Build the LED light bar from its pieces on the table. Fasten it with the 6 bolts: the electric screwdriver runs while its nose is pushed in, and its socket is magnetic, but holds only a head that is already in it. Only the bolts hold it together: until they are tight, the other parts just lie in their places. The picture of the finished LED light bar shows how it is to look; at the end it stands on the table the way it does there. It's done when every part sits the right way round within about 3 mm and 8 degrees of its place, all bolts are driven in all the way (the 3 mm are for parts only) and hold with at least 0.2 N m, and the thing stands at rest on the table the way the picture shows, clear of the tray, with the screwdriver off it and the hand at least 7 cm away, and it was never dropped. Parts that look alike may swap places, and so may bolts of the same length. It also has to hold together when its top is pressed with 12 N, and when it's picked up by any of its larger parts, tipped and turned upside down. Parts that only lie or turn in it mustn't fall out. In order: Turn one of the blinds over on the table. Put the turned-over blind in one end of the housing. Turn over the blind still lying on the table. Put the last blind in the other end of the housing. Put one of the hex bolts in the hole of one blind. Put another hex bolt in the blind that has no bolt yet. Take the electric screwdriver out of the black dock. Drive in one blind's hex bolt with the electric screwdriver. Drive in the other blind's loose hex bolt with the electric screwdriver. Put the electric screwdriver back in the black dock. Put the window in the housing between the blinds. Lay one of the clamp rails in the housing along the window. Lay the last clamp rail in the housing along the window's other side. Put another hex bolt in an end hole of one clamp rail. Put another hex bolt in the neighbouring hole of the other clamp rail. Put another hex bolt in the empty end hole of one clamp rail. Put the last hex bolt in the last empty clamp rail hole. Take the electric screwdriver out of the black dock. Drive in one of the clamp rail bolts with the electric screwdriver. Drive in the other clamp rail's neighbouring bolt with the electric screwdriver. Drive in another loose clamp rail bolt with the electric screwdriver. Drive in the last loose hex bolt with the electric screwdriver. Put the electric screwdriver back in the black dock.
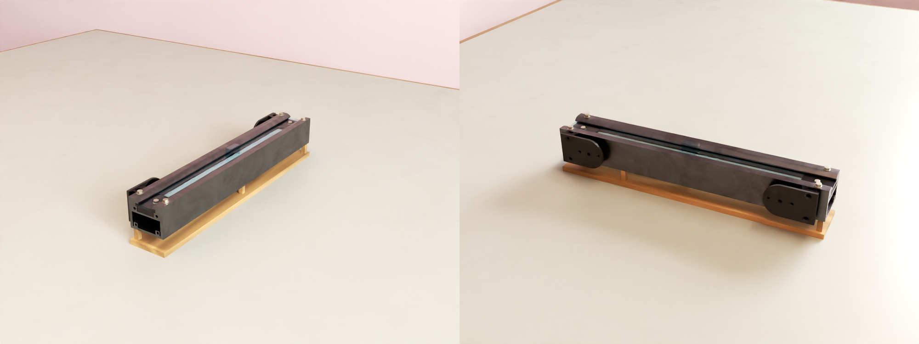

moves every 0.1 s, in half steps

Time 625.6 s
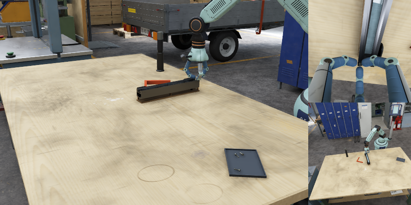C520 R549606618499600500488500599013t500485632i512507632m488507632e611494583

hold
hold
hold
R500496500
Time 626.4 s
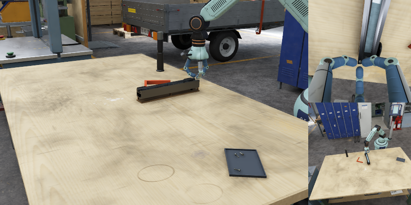C520 R549604618499600500488499599013t500485632i512507632m488507632e612493583

R503484501
R501486502
R498488501
hold
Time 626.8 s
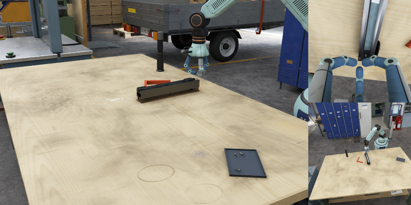C520 R549601619499600500487500599013t500485632i512507632m488507632e614492582

hold
hold
hold
hold
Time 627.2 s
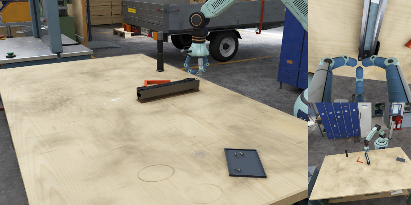C520 R549601619499600500488500599013t500485632i512507632m488507632e614492582

hold
hold
hold
hold
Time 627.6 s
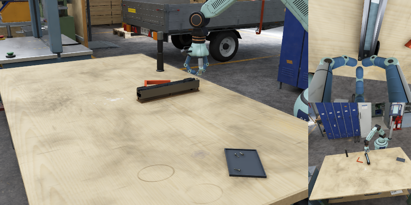C520 R549601619499600500488500599013t500485632i512507632m488507632e614492582

hold
hold
hold
hold
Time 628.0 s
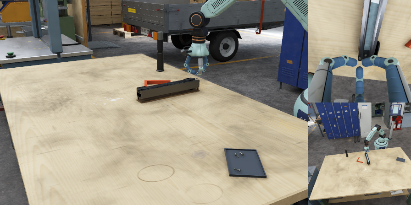C520 R549601619499600500488500599013t500485632i512507632m488507632e614492582

hold
hold
hold
hold
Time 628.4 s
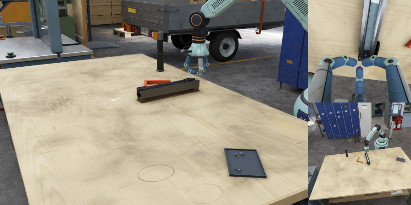C520 R549601619499600500488500599013t500485632i512507632m488507632e614492582

hold
hold
hold
hold
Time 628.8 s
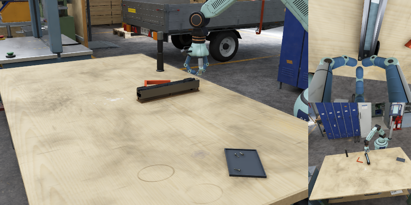C520 R549601619499600500488500599013t500485632i512507632m488507632e614492582

hold
hold
hold
hold
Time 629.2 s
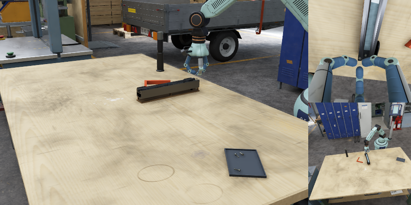C520 R549601619499600500488500599013t500485632i512507632m488507632e614492582

hold
hold
hold
hold
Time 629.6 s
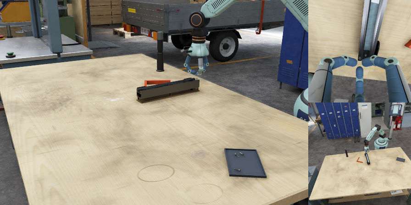C520 R549601619499600500488500599013t500485632i512507632m488507632e614492582

hold
hold
hold
hold
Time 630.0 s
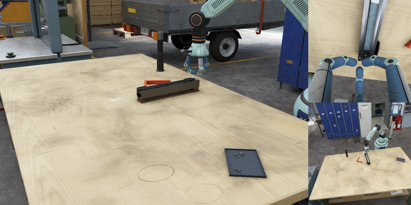C520 R549601619499600500488500599013t500485632i512507632m488507632e614492582

hold
hold
hold
hold
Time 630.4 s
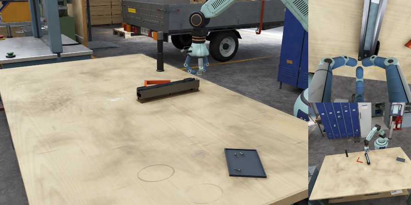C520 R549601619499600500488500599013t500485632i512507632m488507632e614492582

hold
hold
hold
hold
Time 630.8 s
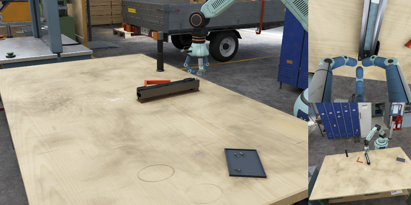C520 R549601619499600500488500599013t500485632i512507632m488507632e614492582

hold
hold
hold
hold
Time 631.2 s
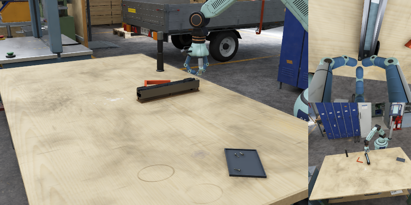C520 R549601619499600500488500599013t500485632i512507632m488507632e614492582

hold
hold
hold
hold
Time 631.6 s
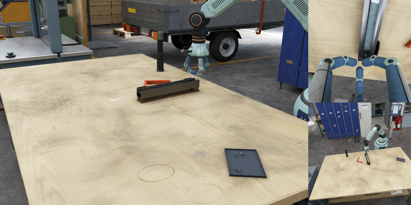C520 R549601619499600500488500599013t500485632i512507632m488507632e614492582

hold
hold
R500500496500496500500
R502498484500484500500
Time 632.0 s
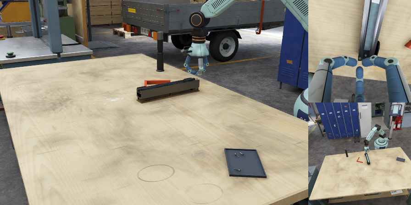C520 R549601618499600500486500599013t500485632i512507632m488507632e614492582

R502498473500468500500
R503502462500452500500
R505504450500440500500
R508502438500438500500
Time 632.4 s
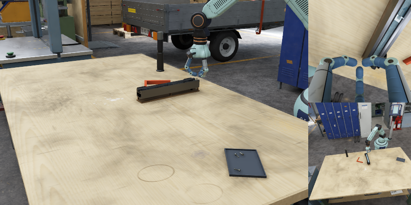C520 R550601610499600501454499589013t500485632i512507632m488507632e615490578

R509498424500438500500
R510498411498438501500
R507498401497436499500
R508500403499438498500
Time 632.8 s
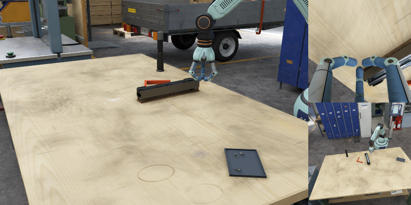C520 R552601591499600500418499558013t500485632i512507632m488507632e619486570

R509504405500438500500
R510504402498438501500
R510504402497438499500
R509504405499438498500
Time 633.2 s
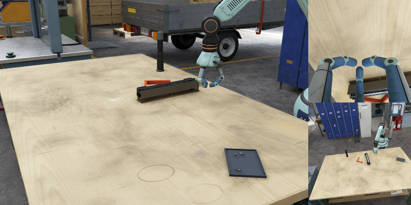C520 R554602570499600500401499514013t500485632i512507632m488507632e622484562

R507504405500438500500
R504506404498436501500
R505506406497438499500
R506506404499438498500
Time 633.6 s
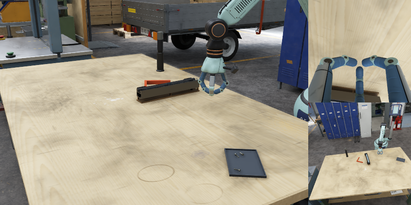C520 R556603549499600500406499467013t500485632i512507632m488507632e622484555

R511506399500438500500
R513508403498438501500
R511508404497438499500
R509506400497438499500
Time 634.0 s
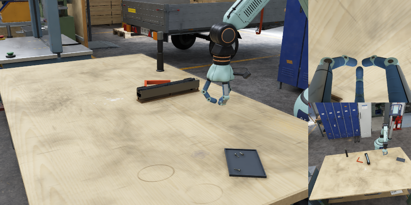C520 R558604530499600500428499431013t500485632i512507632m488507632e622486547

R510506398498438501500
R510508402500438500500
R511510404500438500500
R507510405497438499500
